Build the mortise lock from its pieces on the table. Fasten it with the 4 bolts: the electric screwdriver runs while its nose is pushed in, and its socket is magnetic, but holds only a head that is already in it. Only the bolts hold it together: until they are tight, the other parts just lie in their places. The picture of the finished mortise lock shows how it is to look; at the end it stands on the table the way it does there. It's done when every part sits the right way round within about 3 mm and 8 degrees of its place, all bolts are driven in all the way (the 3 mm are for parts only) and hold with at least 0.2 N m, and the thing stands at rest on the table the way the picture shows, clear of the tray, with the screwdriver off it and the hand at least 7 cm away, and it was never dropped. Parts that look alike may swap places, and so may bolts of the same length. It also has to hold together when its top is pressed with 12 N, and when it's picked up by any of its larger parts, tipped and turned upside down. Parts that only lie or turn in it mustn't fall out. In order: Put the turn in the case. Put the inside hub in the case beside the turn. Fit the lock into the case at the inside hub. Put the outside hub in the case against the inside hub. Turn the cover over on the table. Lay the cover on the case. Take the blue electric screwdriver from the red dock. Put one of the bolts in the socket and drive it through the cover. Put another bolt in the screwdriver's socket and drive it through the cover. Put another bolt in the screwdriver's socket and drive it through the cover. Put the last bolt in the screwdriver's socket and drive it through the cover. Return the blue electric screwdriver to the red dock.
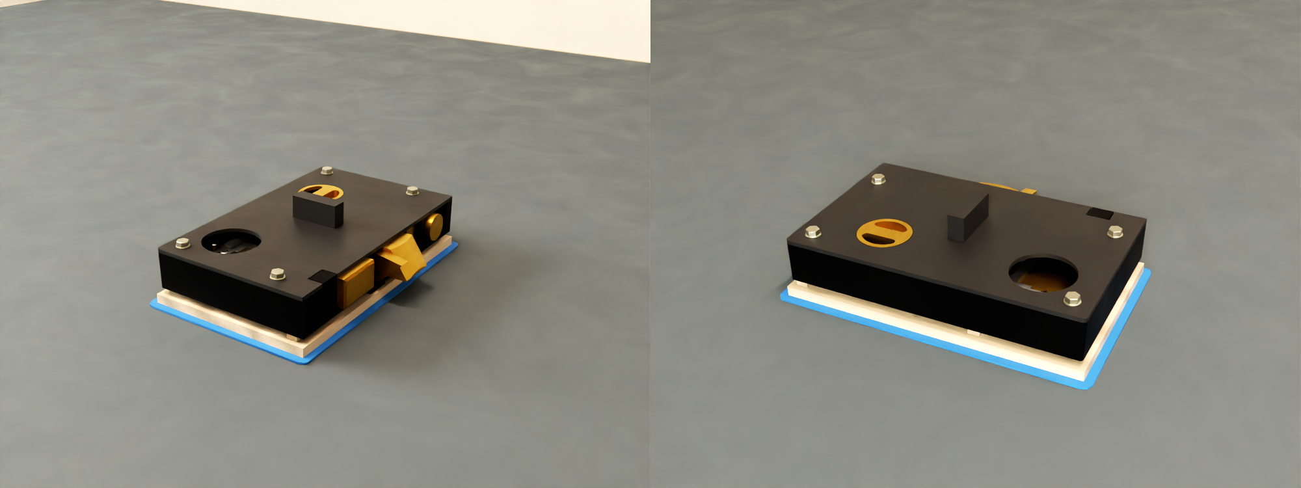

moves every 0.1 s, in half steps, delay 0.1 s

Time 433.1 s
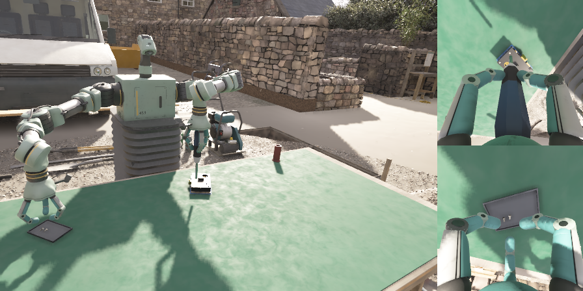C520 R365647453501600500541500409036t500474633i522513632m477513633e332584516 L484607532500600502402499518025t500522644i517492643m481489644e517544594

hold
Li468517475m533519474
hold
hold
hold
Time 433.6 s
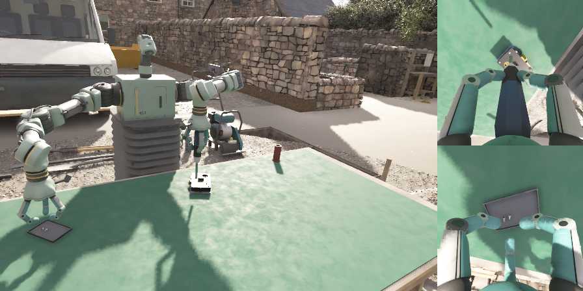C520 R365647453501600500541500409036t500474633i522513632m477513633e332584516 L484607532500600502402499518025t500522644i517492643m481490644e517544594

hold
hold
hold
hold
hold
hold
hold
hold
hold
hold
hold
hold
hold
hold
hold
hold
hold
hold
hold
hold
hold
hold
hold
hold
hold
Lm533519473
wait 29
Rt500505500i497498500m504498500
R501504504i496497500m505498500 Li468517474
R499512504t500505500m505498500
R499526504t500503500i496497500m505497500
R498536502t500503500i496498500
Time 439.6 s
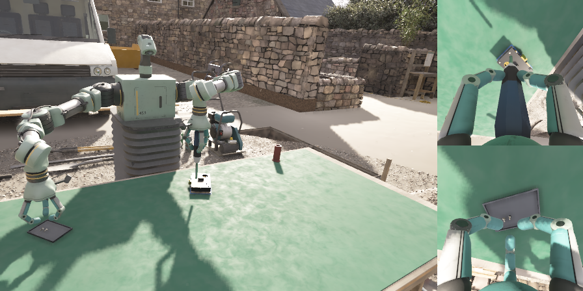C520 R365649453501600500541500409026t500479633i519511632m482511633e333586516 L484607532500600502402499518025t500522644i517492643m481490644e517544594

R501540504t500503500 Lm534519473
R501534504t500500499i498499499m502499499
R501526504t500502498i496497497m505497497 Lt500476487
R501518504i496498498 L501494504
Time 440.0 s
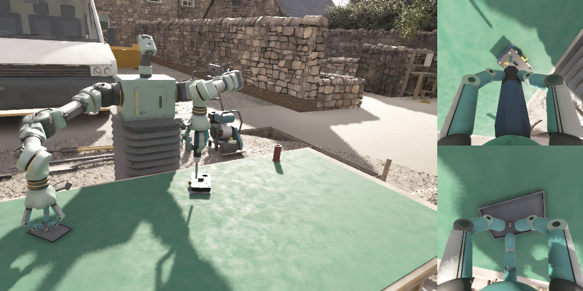C520 R365656453501600500541500409019t500481632i515509632m485509632e334589517 L484608532500600502402499518025t500522644i517492643m481489644e517544594

R501512504t500503499
Ri498499499m502499499
R500500502t500502500i498499500m502499500
Rm502499500
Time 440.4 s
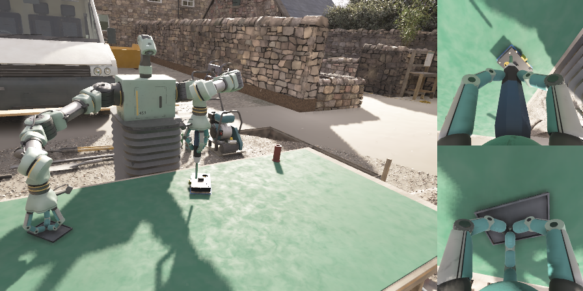C520 R365658453501600500541500409011t500484631i511507630m490506630e334590517 L484607532500600502402499518025t500522644i517492643m481489644e517544594

Rt500501500
Rt500502500i498499500m502499500 Lm533519473
hold
Rt500502500m502499500
Rt500502500i498499500
Rm502499500
Rt500502500i498499500
Ri498499499m502499499
